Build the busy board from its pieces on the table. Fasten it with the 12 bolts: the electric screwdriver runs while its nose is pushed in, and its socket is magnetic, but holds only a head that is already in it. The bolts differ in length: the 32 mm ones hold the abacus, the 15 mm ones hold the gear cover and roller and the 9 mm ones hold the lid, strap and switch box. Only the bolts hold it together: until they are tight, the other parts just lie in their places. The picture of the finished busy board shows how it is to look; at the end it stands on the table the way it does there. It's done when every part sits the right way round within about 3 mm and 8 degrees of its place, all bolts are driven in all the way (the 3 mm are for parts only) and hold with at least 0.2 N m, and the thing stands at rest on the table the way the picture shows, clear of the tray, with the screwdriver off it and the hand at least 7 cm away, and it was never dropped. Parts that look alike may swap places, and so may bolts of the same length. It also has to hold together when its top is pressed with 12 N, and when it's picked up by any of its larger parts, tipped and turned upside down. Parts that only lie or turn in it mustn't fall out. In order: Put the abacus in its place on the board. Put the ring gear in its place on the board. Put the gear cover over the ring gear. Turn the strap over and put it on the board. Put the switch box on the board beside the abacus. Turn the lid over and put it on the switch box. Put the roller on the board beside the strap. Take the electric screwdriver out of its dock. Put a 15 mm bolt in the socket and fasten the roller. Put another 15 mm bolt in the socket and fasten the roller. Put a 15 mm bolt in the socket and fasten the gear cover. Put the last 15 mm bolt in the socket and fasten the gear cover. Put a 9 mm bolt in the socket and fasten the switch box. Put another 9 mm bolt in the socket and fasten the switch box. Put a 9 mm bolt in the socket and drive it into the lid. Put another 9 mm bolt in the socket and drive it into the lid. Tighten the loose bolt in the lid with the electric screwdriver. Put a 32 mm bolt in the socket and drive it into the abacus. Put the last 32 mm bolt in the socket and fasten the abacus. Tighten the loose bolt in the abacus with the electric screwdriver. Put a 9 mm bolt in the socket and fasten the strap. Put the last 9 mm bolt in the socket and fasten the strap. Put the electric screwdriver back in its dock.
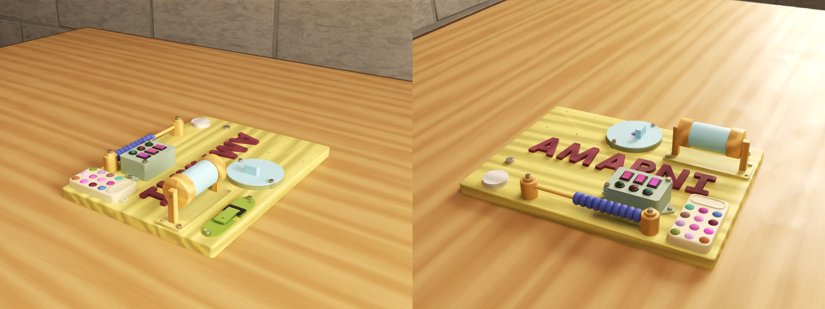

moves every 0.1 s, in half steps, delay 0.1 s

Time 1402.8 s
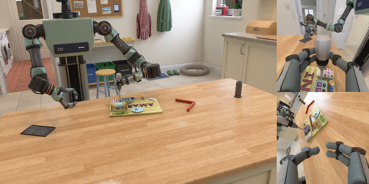C520 R407631569577557528481562424014t500484630i512515631m488515631e338617627 L466617613405520477477502597027t500522644i512477646m488478646e490603698

L497492503501492498500
L497494503500496500500
L498494501500502500500
L498494499500504500500
